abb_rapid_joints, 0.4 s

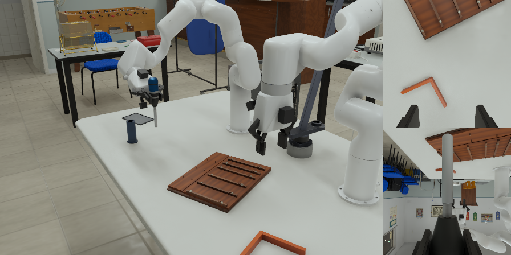R joints -10 15 -12 115 65 100 44, 512 -264 265, -4 96 -27, -100 -5 -1, 37. L joints 4 -25 2 137 2 69 -85, 403 287 257, 0 -2 -100, -100 0 0, 66. Camera 1018 978 688, -44 -81 -39, -88 48 -3
T_ROB_R: MoveAbsJ [-10.1,14.9,-12.5,114.6,64.6,100.1,44.1], vmax, fine, tool0;
T_ROB_R: g_MoveTo 37.0;
T_ROB_L: MoveAbsJ [4.0,-25.4,2.0,136.5,2.3,68.8,-85.2], vmax, fine, tool0;
T_ROB_L: g_MoveTo 66.3;

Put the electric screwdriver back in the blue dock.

T_ROB_R: MoveAbsJ [-15.8,24.8,-19.4,100.2,62.0,112.9,43.1], vmax, fine, tool0;
T_ROB_R: g_MoveTo 0.0;
T_ROB_L: MoveAbsJ [2.9,-26.3,0.3,138.2,1.3,68.2,-87.4], vmax, fine, tool0;
